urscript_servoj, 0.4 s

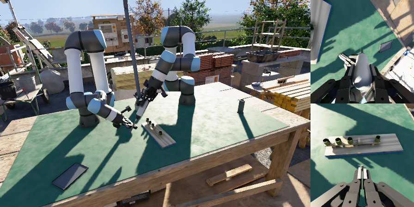R joints -8 -1 146 137 43 76, 393 -151 91, -1 73 -68, 100 3 3, 2. L joints 29 12 98 127 62 67, 480 -91 274, 2 -54 -84, 55 -70 45, 32. Camera 1313 -317 676, -85 29 -43, 35 94 -5
servoj([-0.1318, -0.0182, 2.5430, 2.3841, 0.7581, 1.3343]) # right
rq_move(249) # right
servoj([0.4994, 0.2037, 1.7112, 2.2185, 1.0830, 1.1693]) # left
rq_move(160) # left

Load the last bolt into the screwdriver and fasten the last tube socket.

servoj([-0.3299, 0.0922, 2.3684, 2.0186, 0.7266, 1.0136]) # right
rq_move(254) # right
servoj([0.4940, 0.2243, 1.7261, 2.2908, 1.0468, 1.2080]) # left
rq_move(190) # left
